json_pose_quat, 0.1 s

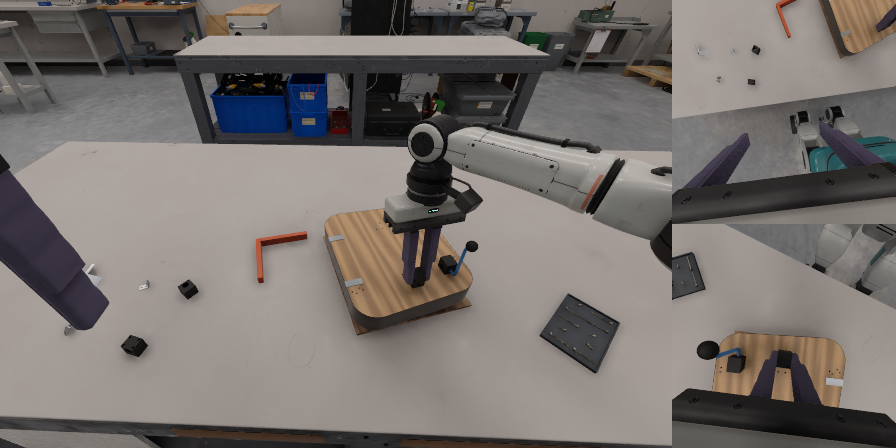R 526 -140 104, -16 -5 -99, -29 96 0, 23. L 271 256 365, 0 0 -100, 0 -100 0, 128. Base. Camera 154 3 549, 76 2 -66, 3 -100 0
{"right": {"position": [0.526, -0.140, 0.104], "rotation": [0.084, 0.145, -0.986, 0.011], "gripper": 0.023}, "left": {"position": [0.271, 0.256, 0.365], "rotation": [0.001, -1.000, 0.002, -0.002], "gripper": 0.128}, "base": [0.000, 0.000, 0.000]}

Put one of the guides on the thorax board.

{"right": {"position": [0.535, -0.137, 0.102], "gripper": 0.000}, "left": {"position": [0.271, 0.256, 0.364]}}
